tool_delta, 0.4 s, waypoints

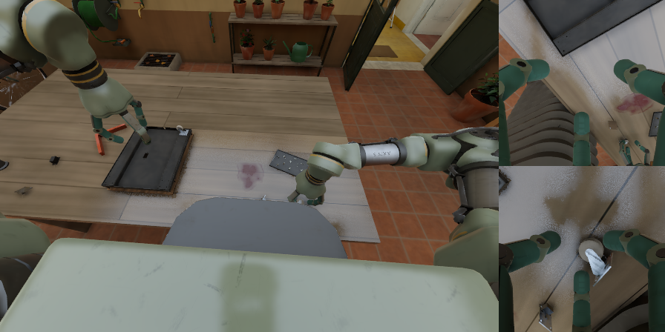R 189 567 225, 0 100 -1, -8 -1 -100, 47, tips 0 -32 147, 28 16 147, -27 15 147. L -312 339 319, 0 100 0, 8 0 100, 69, tips 0 43 147, 37 -21 146, -37 -21 146. Base. Camera 1359, 0 85 53, 100 0 0

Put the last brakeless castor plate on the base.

R500499517500500500499t500500500i500500500m500500500 L500500500500500500501t500500500i500500500m500500500 B500500500
